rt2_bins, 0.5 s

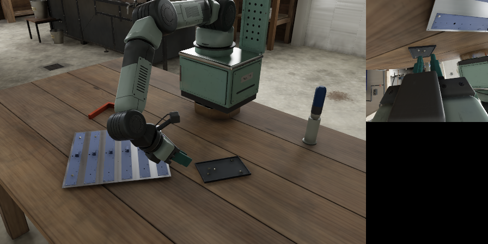R 423 216 65, -69 20 -69, -28 -96 0, 20. Camera 975 748 609, -63 -61 -48, -70 72 0

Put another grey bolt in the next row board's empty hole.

0 103 153 127 136 151 58 200
